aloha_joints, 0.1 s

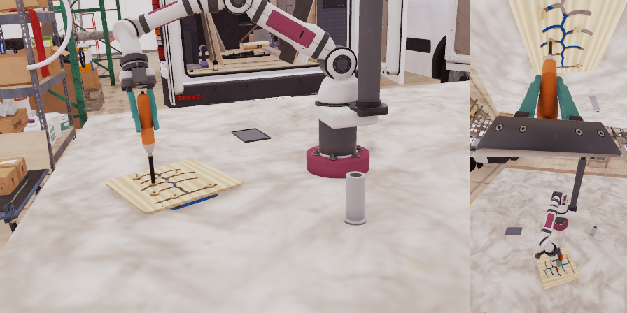R joints 6 50 58 -6 98 -145, 498 42 181, -10 40 -91, -97 -24 0, 31. Camera 439 1155 443, -13 -94 -31, -99 15 -6
[0.108, 0.874, 1.012, -0.112, 1.704, -2.535, 0.39]

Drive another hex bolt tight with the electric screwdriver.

[0.108, 0.875, 1.018, -0.109, 1.696, -2.534, 0.00]
